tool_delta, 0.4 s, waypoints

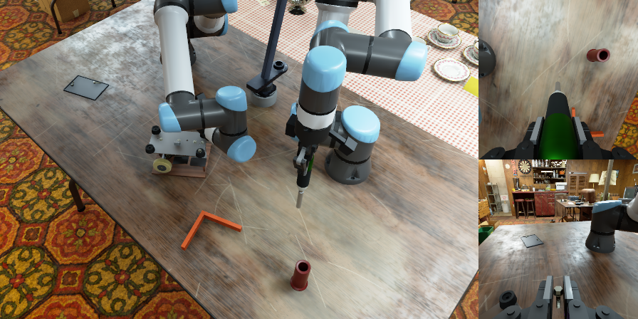R -158 904 924, -59 23 77, 79 0 61, 11. L 153 757 601, 0 100 0, -46 0 -89, 31. Camera 1859, 0 78 63, 100 0 0

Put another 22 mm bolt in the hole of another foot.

R458522451499508500489 L500500500500500500470
